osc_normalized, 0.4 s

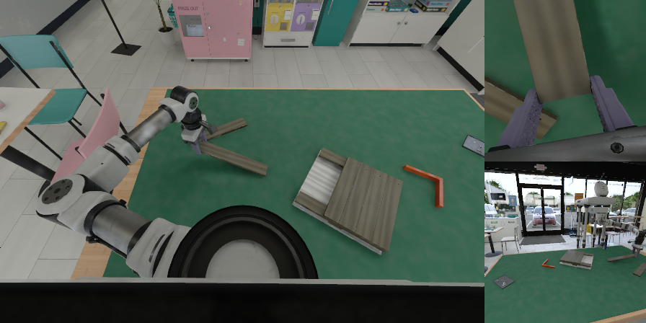R 692 168 81, -2 -4 -100, -97 26 0, 52. Base. Camera 239 0 680, 53 0 -85, 1 -100 0

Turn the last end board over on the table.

[0.016, 0.047, -0.298, 0.036, -0.017, -0.001, 0.10, 0.000, 0.000, 0.000]
